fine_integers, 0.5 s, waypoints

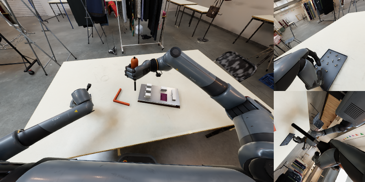R 518 81 301, 43 89 -11, -90 43 -6, 0, tips 38 55 106, 24 35 72, 6 34 71, -12 31 66. L 453 394 34, 23 -5 -97, 1 -100 5, 4, tips 17 -32 108, 25 -61 109, 6 -44 75, -13 -40 67. Base. Camera 128 4 603, 64 2 -77, 4 -100 0
51811,8120,30084,-9697,14518,7892,0,3795,5530,10643,2385,3510,7199,560,3446,7112,-1227,3086,6609,45342,39417,3405,30747,161,3520,380,1708,-3212,10795,2520,-6083,10910,560,-4400,7459,-1312,-4034,6661,0,0,0

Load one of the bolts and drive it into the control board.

51797,8513,30130,-9799,14342,8018,0,3677,6044,10407,2484,4604,5611,560,4558,5629,-1327,4247,5079,45279,39360,3449,30745,160,3538,334,1718,-3219,10796,2546,-6020,10921,560,-4402,7504,-1317,-4034,6655,1,1,0
